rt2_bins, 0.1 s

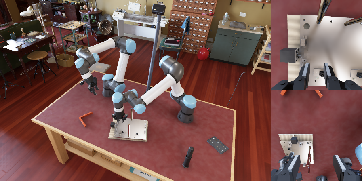R 395 -325 302, -12 32 -94, -94 -34 0, 62. L 456 -59 120, -12 -1 -99, -39 92 4, 27. Camera 1371 488 1252, -72 -33 -61, -42 91 2

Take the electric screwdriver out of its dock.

0 128 128 128 128 128 128 69 116 141 132 126 140 134 163
